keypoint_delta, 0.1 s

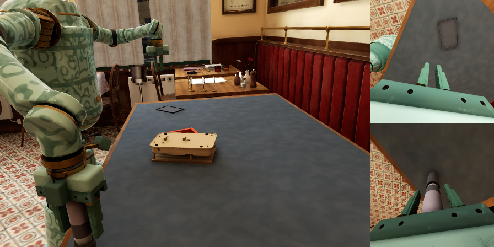R -212 333 443, 0 100 3, 95 0 -30, 60. L -154 201 1573, 0 100 1, 93 0 38, 16. Base. Camera 465, -2 31 95, 100 6 0

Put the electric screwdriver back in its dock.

R500488499496501502505500500 L500500500 B500500500
